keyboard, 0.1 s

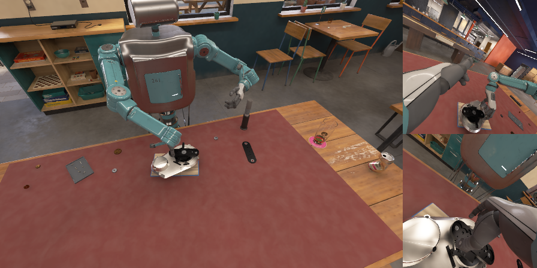R -141 750 636, 0 100 0, -5 0 100, 42, tips 15 7 124, 15 86 125, 6 44 74. L 103 532 762, -93 29 -23, -24 1 97, 0, tips 64 -95 80, 23 -80 105, 5 -84 111. Base. Camera 850, 0 71 70, 100 -1 0

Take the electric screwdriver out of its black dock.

L> d16 r1 w15 k1 q3 j2
